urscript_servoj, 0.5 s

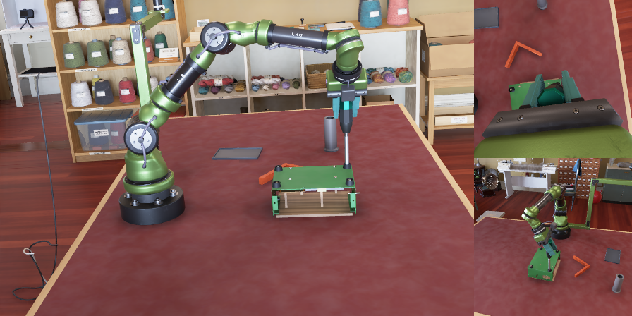R joints -8 39 -26 63 -100 -109 -72, 514 53 229, -1 50 -87, 100 1 0, 36. Camera 380 -1506 680, -9 94 -34, 99 7 -8
servoj([-0.1385, 0.6860, -0.4534, 1.0990, -1.7375, -1.9081, -1.2651])
rq_move(158)

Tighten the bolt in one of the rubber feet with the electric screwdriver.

servoj([-0.1444, 0.6870, -0.4595, 1.1170, -1.7425, -1.8873, -1.2880])
rq_move(185)
